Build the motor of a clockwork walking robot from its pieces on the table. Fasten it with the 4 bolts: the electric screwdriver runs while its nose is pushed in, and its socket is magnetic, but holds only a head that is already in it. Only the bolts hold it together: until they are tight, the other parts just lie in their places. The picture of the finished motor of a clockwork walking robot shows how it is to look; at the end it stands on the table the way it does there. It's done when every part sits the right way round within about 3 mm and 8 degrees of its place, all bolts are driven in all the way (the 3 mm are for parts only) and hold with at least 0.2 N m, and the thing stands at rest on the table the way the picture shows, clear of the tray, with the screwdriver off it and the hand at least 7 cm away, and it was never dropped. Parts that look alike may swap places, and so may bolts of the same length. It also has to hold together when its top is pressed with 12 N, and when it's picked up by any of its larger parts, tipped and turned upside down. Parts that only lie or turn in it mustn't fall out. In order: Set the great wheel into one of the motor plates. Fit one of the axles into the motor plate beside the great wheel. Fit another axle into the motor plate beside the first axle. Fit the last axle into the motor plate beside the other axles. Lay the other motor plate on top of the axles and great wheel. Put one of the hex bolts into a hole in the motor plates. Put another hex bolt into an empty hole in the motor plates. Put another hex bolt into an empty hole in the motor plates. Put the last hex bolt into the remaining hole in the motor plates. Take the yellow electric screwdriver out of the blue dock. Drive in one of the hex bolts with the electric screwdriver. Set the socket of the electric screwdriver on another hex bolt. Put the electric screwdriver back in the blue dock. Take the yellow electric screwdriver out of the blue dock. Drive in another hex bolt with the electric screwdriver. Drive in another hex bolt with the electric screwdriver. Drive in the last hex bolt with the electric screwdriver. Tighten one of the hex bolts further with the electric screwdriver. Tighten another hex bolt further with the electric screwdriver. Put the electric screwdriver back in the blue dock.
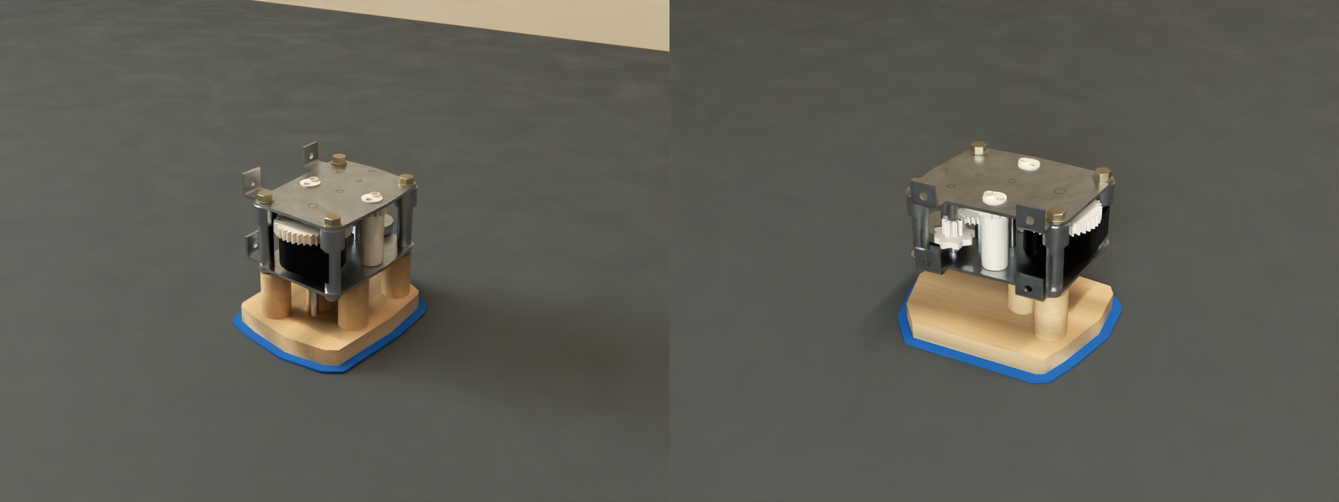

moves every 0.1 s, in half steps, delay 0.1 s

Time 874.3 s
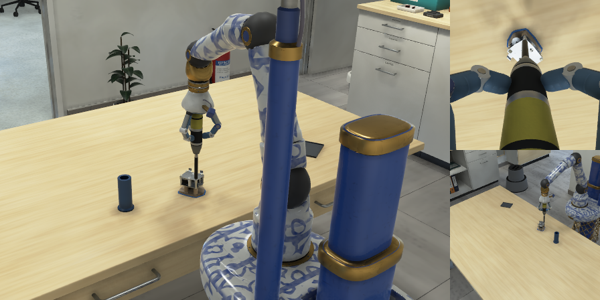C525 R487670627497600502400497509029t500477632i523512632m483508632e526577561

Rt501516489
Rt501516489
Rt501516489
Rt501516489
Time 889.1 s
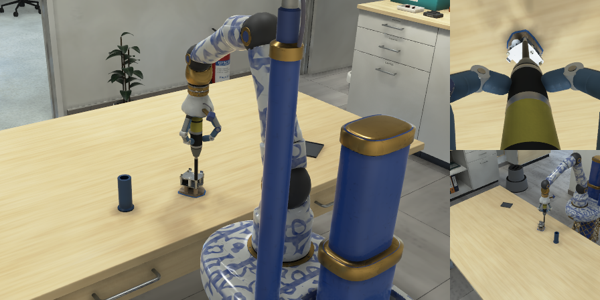C525 R487673627498600503400497509029t500477631i523512631m484509631e525577561

hold
hold
hold
hold
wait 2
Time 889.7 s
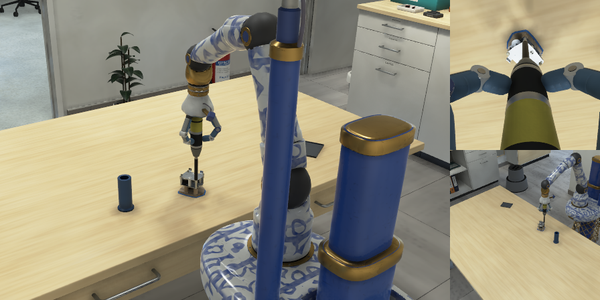C525 R487673627498600503400497509029t500477631i523512631m484509631e525577561

hold
hold
hold
hold
hold
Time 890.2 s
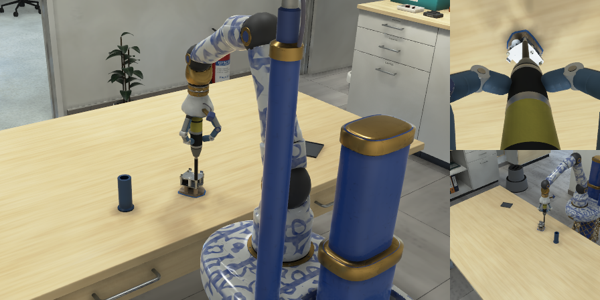C525 R487673627498600503400497509029t500477631i523512631m484509631e525577561

hold
hold
hold
hold
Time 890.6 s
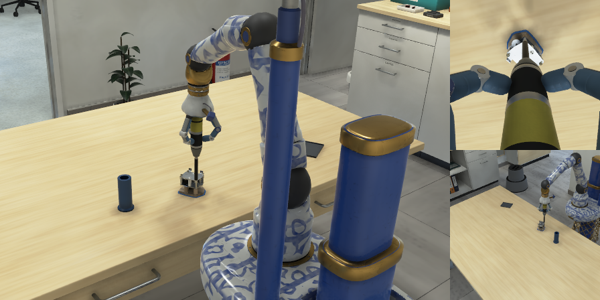C525 R487673627498600503400497509029t500477631i523512631m483509631e525577561

hold
hold
hold
hold
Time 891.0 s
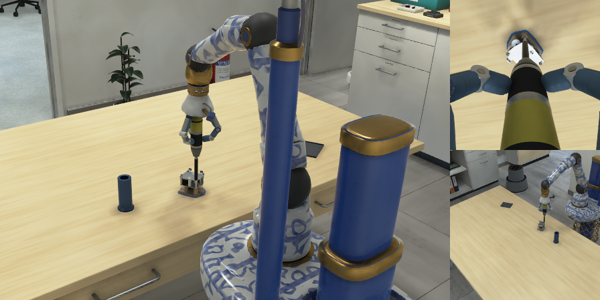C525 R487673627498600503400497509029t500477631i523512631m483509631e525577561

hold
hold
hold
hold
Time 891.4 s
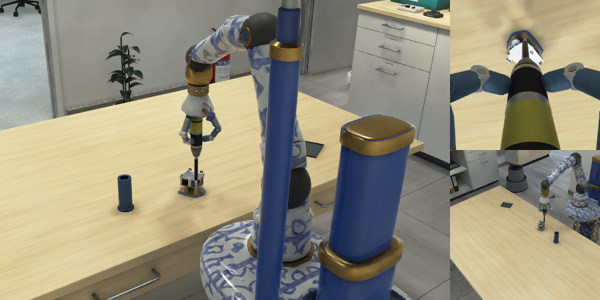C525 R487673627498600503400497509029t500477631i523512631m483509631e525577561

hold
hold
R500512502498500502500
R499502504496500501500
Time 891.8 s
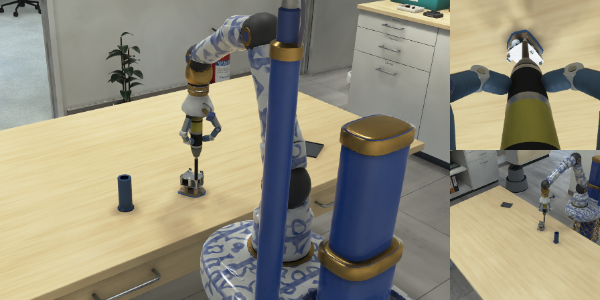C525 R487673627498600503400497509029t500477631i523512631m483509631e525577561

R499496504496500501500
R500496502
R497498505496500499500
R495500511490500498500
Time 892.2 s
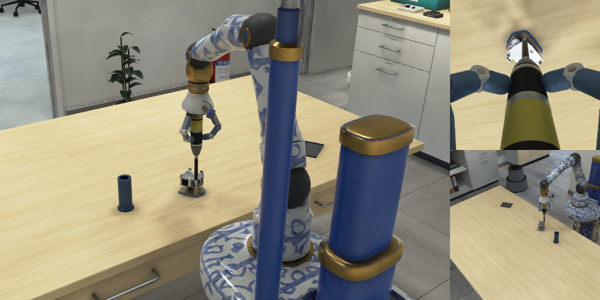C525 R487671628498600500400498509029t500477632i523512632m483509632e525578562

R492500519485500495500i479489486
R491500523481500494500
R488502526479500491500
R488504526479500491500
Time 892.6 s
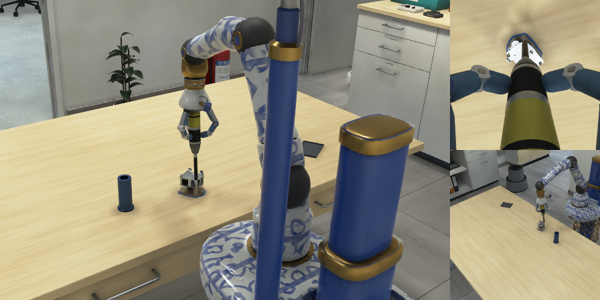C525 R485672632502599488400503509029t500477632i523512632m483509632e521582570

R488504526479500491500
R490506525479502493500
R491506523483502494500
R492506519485500495500
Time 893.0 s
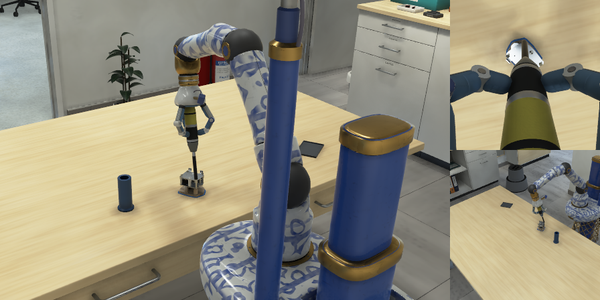C525 R483673637509596473401511508029t500477632i522512632m483509632e515592583

R493504515487500495500
R495504515489500495500
R495502511490500498500
R498500508494500499500i480488485
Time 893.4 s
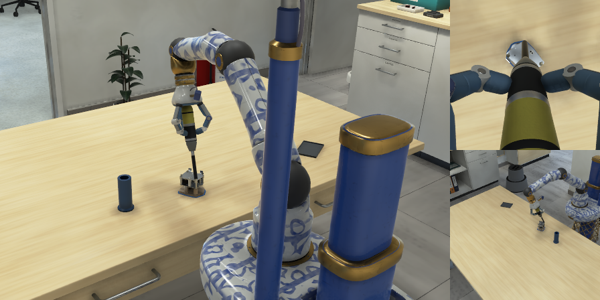C525 R481674640513592464402516507029t500477632i522512632m483509632e512601591

hold
R500498500m521490484
hold
R500496500
